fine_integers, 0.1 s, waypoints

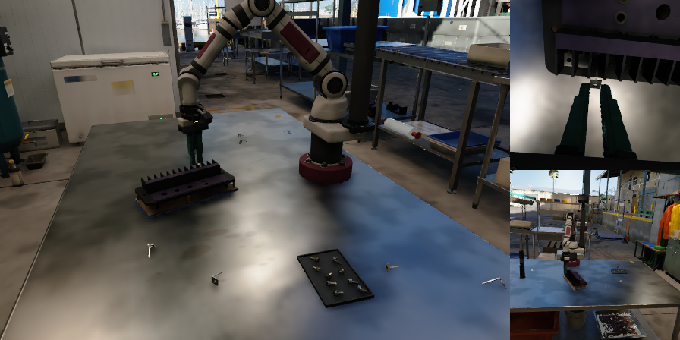R 407 -68 73, 0 -2 -100, 95 30 0, 13. Camera 518 965 480, -25 -88 -40, -96 29 -2
40700,-6779,7320,18475,25255,-224,1283

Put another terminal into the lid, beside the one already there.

40706,-6781,7133,18417,25332,-193,1014
